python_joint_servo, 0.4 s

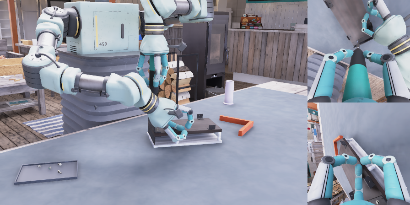R joints 66 30 -79 77 -87 50 -47, 600 -14 53, 16 76 -62, -39 -53 -75, 11, tips 0 -14 133, 11 7 132, -12 7 132. L joints 98 4 -91 85 -118 110 22, 484 -56 194, 0 1 -100, 92 -39 0, 27, tips 0 20 146, 20 -12 146, -18 -11 146. Torso joints 309. Base. Camera 1268 -629 389, -78 57 -26, 59 81 1
right.servo_j([1.150, 0.517, -1.379, 1.337, -1.512, 0.880, -0.826])
right.gripper.move(0.011)
right.move_thumb(0.000, -0.014, 0.133)
right.move_index(0.011, 0.007, 0.132)
right.move_middle(-0.012, 0.007, 0.132)
left.servo_j([1.717, 0.070, -1.586, 1.475, -2.056, 1.924, 0.380])
left.gripper.move(0.027)
left.move_thumb(0.000, 0.020, 0.146)
left.move_index(0.020, -0.012, 0.146)
left.move_middle(-0.018, -0.011, 0.146)
torso.move(0.309)
base.move(0.000, 0.000, 0.000)

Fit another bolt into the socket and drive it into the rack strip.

right.servo_j([1.141, 0.517, -1.379, 1.336, -1.515, 0.873, -0.833])
right.gripper.move(0.014)
right.move_thumb(0.000, -0.013, 0.132)
right.move_middle(-0.013, 0.015, 0.135)
left.servo_j([1.709, 0.081, -1.581, 1.503, -2.070, 1.910, 0.405])
left.gripper.move(0.031)
left.move_thumb(0.000, 0.022, 0.146)
left.move_index(0.021, -0.012, 0.147)
left.move_middle(-0.019, -0.011, 0.147)
